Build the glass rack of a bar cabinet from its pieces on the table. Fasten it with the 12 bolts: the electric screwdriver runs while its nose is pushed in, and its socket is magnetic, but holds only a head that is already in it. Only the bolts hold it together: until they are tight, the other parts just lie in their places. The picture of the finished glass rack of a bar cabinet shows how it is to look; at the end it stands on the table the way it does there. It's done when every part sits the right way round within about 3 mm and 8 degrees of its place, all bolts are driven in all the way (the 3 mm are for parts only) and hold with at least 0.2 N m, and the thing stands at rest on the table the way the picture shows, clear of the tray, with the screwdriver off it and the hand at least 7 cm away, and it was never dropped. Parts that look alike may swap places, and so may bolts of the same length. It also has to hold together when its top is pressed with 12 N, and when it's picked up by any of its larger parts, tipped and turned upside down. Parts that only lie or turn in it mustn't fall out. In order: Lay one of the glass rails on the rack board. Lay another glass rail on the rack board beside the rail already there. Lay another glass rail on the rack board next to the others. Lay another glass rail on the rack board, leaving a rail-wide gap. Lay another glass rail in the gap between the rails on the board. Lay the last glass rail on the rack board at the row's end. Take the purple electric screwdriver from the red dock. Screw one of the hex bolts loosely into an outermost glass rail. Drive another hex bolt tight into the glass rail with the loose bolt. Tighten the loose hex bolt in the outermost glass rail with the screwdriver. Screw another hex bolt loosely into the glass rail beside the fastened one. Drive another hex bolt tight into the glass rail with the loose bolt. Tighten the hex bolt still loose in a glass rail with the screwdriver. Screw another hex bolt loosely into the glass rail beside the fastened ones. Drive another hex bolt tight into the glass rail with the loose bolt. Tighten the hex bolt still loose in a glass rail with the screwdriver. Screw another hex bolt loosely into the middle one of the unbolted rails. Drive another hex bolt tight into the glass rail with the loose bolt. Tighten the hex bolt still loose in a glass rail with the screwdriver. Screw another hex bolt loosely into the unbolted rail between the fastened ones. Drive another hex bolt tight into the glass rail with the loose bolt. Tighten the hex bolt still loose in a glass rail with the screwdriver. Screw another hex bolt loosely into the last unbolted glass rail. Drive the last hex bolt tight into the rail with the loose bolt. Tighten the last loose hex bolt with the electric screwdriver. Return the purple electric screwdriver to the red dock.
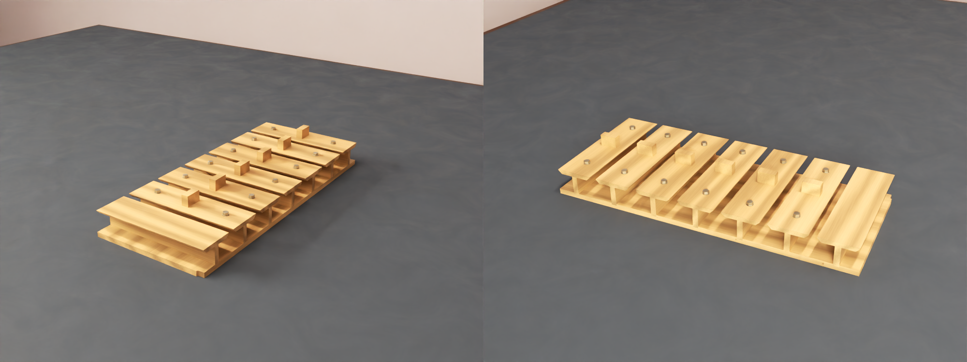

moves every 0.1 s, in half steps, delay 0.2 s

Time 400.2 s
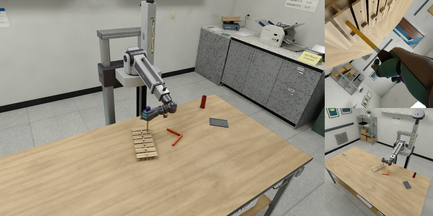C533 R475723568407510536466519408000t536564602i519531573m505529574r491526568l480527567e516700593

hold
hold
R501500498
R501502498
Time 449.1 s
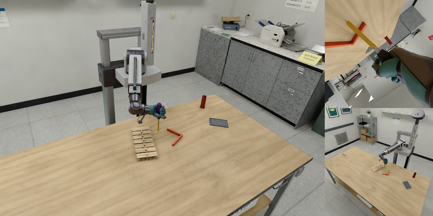C533 R518715555591504459537532587000t535565601i519531574m505529574r491526568l480528567e459692576

R453510457513518499500
R472522473509512499500
R488524486
R498518495t497503498r500500494
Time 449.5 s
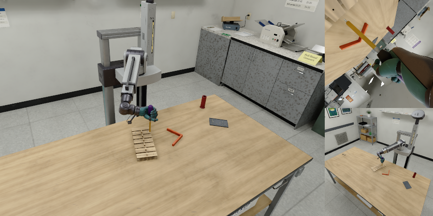C533 R505715545583509446552521583000t534565602i519531574m505529574r492526568l480528567e450694573

R501508498
hold
Ri502499495
Rr499500494
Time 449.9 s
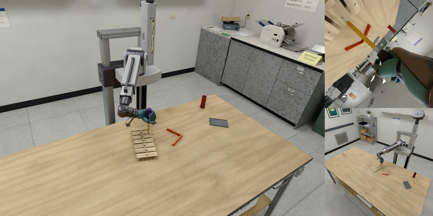C533 R504719544583510445553520582000t534565602i519531574m505529574r492526568l480528567e450696572

hold
hold
hold
Rt498503498
hold
hold
Rl502501485
hold
Rt498503499
Ri502500495r500500494
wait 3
Ri501499495
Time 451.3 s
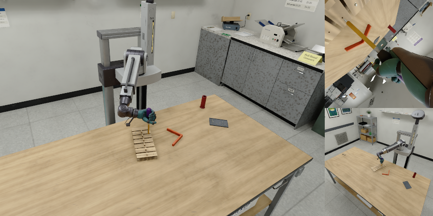C533 R504719544583510445553520582000t535566602i519532574m505529574r491526568l480527567e450696572

hold
Rt498502499
Rr501501495
hold
Rl503501485
hold
Ri501498495r500500494
Rt499502499
Rr499500494
hold
Rl502500486
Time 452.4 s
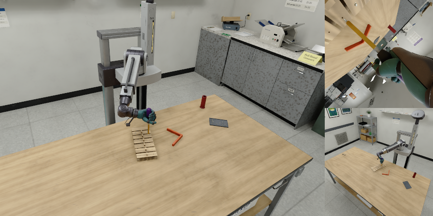C533 R504719544583510445553520582000t536565602i519531574m505529574r492526568l480527567e450696572

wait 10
Rl502501486
hold
hold
Rt498502499
R501502498
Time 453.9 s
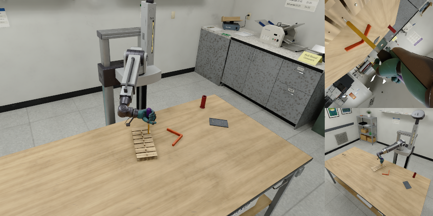C533 R504719544583510445553520582000t536565602i519531574m505529574r492526568l480527567e450696572

R500504500
R500506500
hold
R501502498
hold
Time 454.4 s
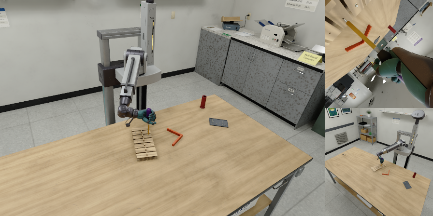C533 R504720544583510445553520582000t536565602i519531574m505529574r492526568l480527567e450697572

hold
hold
Ri501499494
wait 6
Rr500500494
hold
hold
hold
Rt498502498
Ri500499495
hold
Rt499502499
hold
hold
Rl503501486
Rt499502500i501499495
hold
hold
Rl502501486
hold
hold
Rr500501495
hold
Ri501500495
hold
hold
hold
hold
R501502498r500500494
R501504498t498502498i502499495l502501487
hold
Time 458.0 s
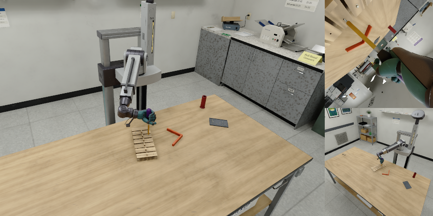C533 R504720544583510445553520582000t536565602i519532573m505529574r492526568l480528567e450697572

hold
hold
hold
Rt498501500
Ri501499496
hold
hold
hold
Rt498502500i500498495
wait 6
Ri501499495
hold
Rt498503498
hold
hold
hold
hold
Ri501500496
hold
hold
hold
Rr499499494
hold
hold
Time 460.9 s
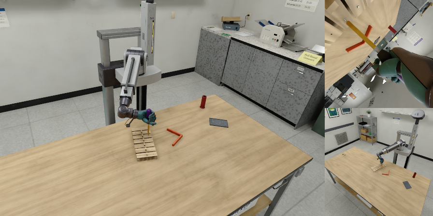C533 R504720544583510445553520582000t536565601i519532573m505529574r492526568l480527567e450698572

hold
hold
Rr500500494
hold
Ri501499495
hold
hold
hold
Rr500501494l502500486
hold
Rt499502499
hold
Rl502501486
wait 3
R501502498i501498496
R501504498
R503504499
R503504499
hold
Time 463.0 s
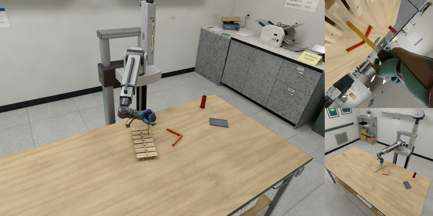C533 R504721544583510445553520582000t536565601i519531574m505529574r492526568l480527567e450698572

R500502500i501499495
R500502500
R501502498
R501502498r500501495
